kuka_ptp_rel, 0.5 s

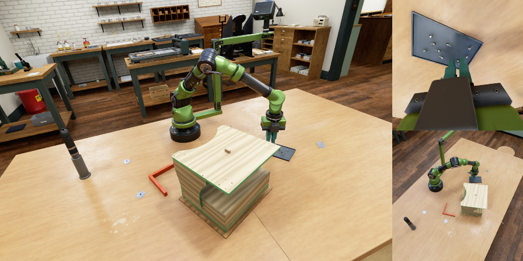R joints -13 45 43 96 -47 63 75, 311 320 803, -8 4 -100, -43 -90 0, 12. Camera 957 -238 1350, -83 26 -50, 35 93 -9

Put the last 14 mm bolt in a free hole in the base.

PTP_REL {A1 -0.18, A2 2.85, A3 -0.21, A4 0.15, A5 -2.09, A6 -2.22, A7 1.75}
